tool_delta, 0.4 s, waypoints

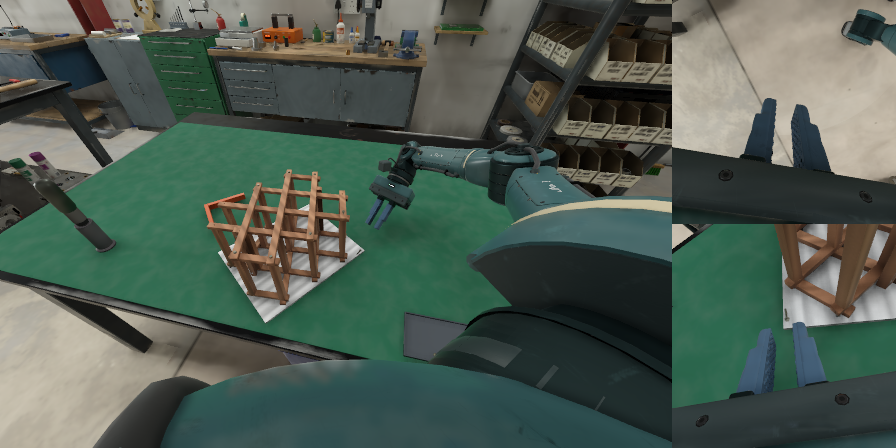R 104 475 480, -50 64 -58, -75 2 66, 18. L -444 280 76, 0 100 1, 68 1 -74, 16. Base. Head -33 45. Camera 552, 0 71 71, 100 0 0

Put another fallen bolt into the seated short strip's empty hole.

R488500538501500497500 L500500500 B500500500 E501500
